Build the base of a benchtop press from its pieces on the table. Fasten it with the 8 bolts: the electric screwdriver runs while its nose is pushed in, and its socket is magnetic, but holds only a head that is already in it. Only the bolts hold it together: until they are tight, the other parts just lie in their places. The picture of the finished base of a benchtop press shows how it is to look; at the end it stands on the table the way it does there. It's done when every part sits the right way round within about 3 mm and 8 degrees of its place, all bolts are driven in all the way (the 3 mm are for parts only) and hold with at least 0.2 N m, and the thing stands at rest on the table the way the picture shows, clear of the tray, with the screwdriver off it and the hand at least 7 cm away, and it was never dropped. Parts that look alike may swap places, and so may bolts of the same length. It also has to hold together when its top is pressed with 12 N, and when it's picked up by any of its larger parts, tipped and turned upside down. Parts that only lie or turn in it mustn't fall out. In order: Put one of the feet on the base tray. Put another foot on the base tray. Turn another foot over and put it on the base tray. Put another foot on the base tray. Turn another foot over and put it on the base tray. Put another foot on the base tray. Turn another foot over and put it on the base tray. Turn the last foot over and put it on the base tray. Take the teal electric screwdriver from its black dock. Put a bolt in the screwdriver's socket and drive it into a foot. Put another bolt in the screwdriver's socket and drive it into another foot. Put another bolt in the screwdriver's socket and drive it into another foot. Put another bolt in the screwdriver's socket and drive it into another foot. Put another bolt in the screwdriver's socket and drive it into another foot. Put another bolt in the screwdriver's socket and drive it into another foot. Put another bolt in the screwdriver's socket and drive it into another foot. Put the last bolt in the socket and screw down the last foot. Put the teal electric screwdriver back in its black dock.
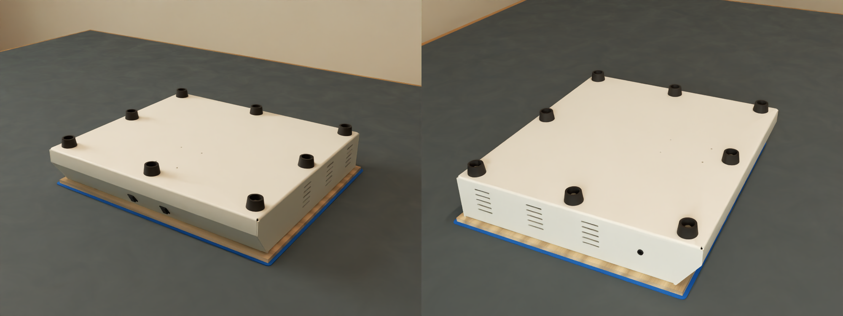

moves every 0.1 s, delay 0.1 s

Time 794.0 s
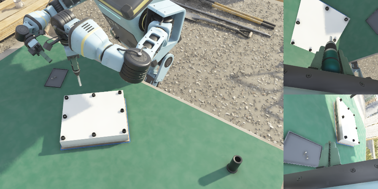C549 R374731509571544446506419442002e372704608 L429683448499600501464499593031e494648410

R500490502517519474500
R500491503518517473500
R500491503517516472500
R500491504517515471500
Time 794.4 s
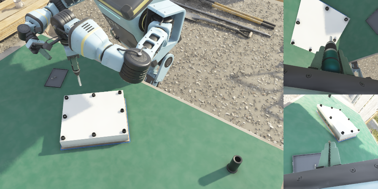C549 R374727510570532436460444428002e374703613 L429683448499600501464499593031e494648410

R499490503516514472500
R499492503515512474500
R500494503513510478500
R500496502510508483500
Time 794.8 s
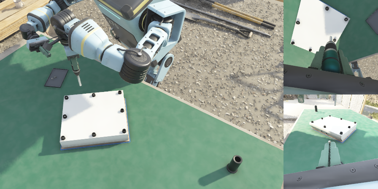C549 R374724512567520429431483430002e375701618 L429683448499600501464499593031e494648410

R500497501507506488500
R500498501503503493500
R500500501501501498500e499496502
hold
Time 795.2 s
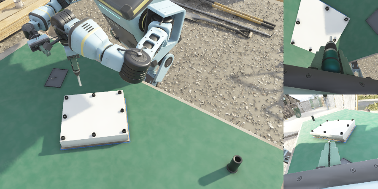C549 R374723512565516425424500435002e375700620 L429683448499600501464499593031e494648410

hold
hold
B497502500
B489508500
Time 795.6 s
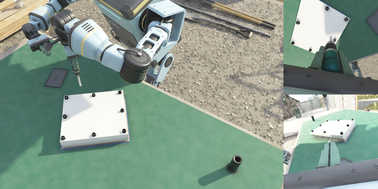C549 R374723512564516425424500435002e376699620 L429683448499600501464499593031e495648411

B479516500
B468523500
B461528500
B458531500
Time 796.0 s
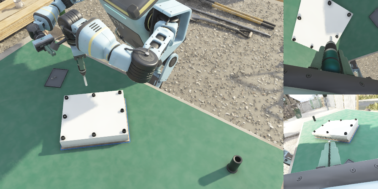C549 R386723513565516425424500435002e391699621 L441683449499600501464499593031e510648412

B460530500
B465526500
B473520500
B483512500
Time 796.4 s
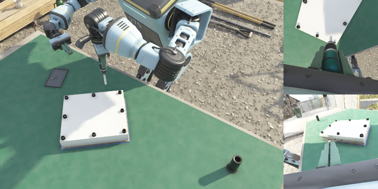C549 R406722515564516425424500435002e406699623 L461683451498600501464499593031e526648413

hold
hold
hold
hold
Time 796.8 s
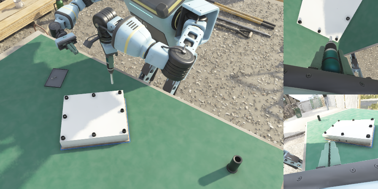C549 R410723516564516425424500435002e411699623 L465683451499600501464499593031e531648414

hold
hold
hold
hold
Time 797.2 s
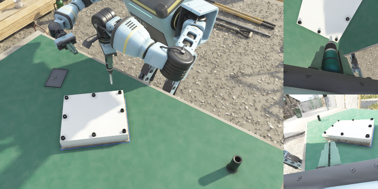C549 R411723515564516425424500435002e411699623 L465683451499600501464499593031e531648414

hold
hold
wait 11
R503501496 L497500504e497496502
R508502490 L493501510e493489505
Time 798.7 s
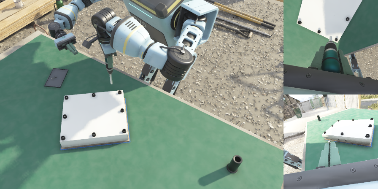C549 R411723515564516425424500435002e412699623 L465683451499600501464499593031e530648414

R514503483 L486502517
R520504477 L480503524e475493512
R524505471 L474505529
R527506468 L470505532
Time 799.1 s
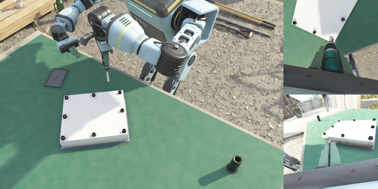C549 R418725507565516425424500435002e411704617 L459685460499600501464499593031e520645419

R529506466 L469505534
R530508465 L470506535
R529507467 L473505533e469498525
R525505471 L476503528
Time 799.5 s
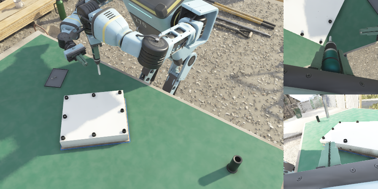C549 R430727492565516425425500434002e412711607 L445687474499600501464499593031e505645429

R520504478 L481502521
R515504484 L487503516
R509501491 L493501510
hold
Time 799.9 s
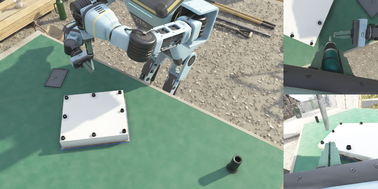C549 R438729483565516425424500435002e413714601 L438689483499600501464499593031e499645435

hold
R500500500
hold
hold
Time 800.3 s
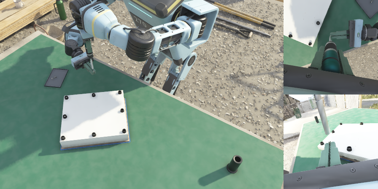C549 R438729483564516425424500435002e413714601 L438689483499600501464499593031e499645435

L500499500
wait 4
L500503500
L501509501
L502511501
L501509501
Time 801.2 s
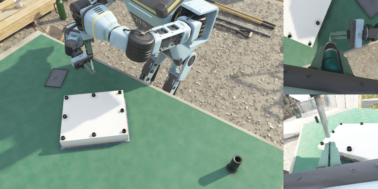C549 R438729483564516425424500435002e413714601 L438692483499600501464499593031e499647435

L500505500
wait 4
L501499500
hold
L501500500
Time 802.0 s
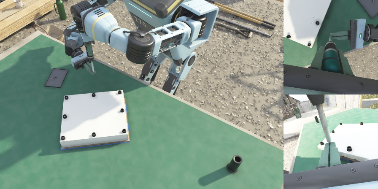C549 R438729483564516425424500435002e413714601 L438693483499600501464499593031e499647435

hold
L499501500
L498501500
hold
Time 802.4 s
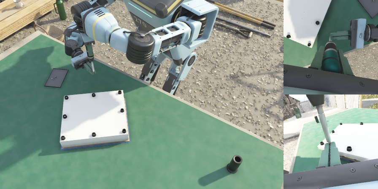C549 R438729483564516425424500435002e413714601 L438694483499600501464499593031e499648435

L500500500
L501500501
L500500502
hold
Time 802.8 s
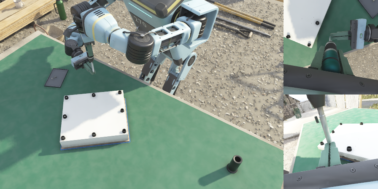C549 R438729483565516425424500435002e413714601 L438694484499600501464499593031e498648435

L500500500
hold
hold
hold
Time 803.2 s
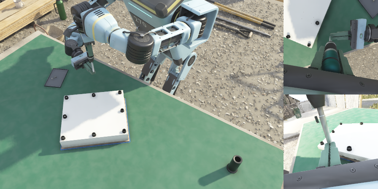C549 R438729483564516425424500435002e413714601 L438694484499600501464499593031e499648435

hold
hold
Le495529500
hold
hold
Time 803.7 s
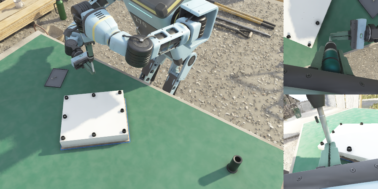C549 R438729483565517425424500435002e413714601 L438695484499600500464499593031e497655435

hold
hold
hold
hold
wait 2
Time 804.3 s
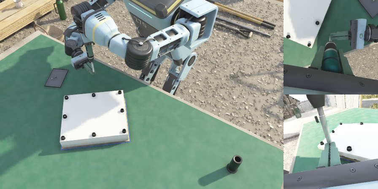C549 R438729483564516425424500435002e413714601 L438694484499600501464499593031e497655435

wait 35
R500500500500500500515
R500500500500500500514e498497499
hold
hold
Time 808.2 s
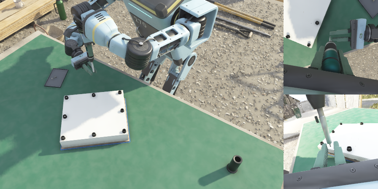C549 R438729483565516425424500435016e412713600 L438695484499600501464499593031e497655435

hold
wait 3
R499500501 L501498499
R493499506 L505495498
R486500511500499501500 L510493495e508492492
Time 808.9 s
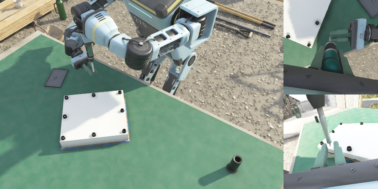C549 R438729483565516425424500435016e412713601 L439694483499600501464499593031e498655434

R475506516504498506500 L520497490500504500500
R466513518508496512505 L530504485500508500500
R459518518513493519500 L538511482500511500500
R457523519517490525500 L541518481500513499500e534512474
